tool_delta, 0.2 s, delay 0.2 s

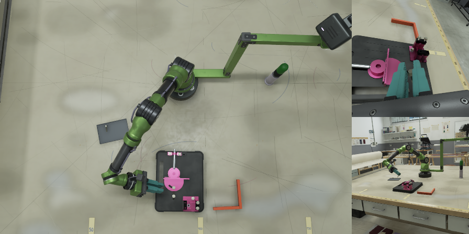R -60 1216 -81, 85 48 -22, 1 -44 -90, 14. Camera 1364, 1 98 18, 100 -1 0

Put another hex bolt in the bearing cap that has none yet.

R510553580489529542487
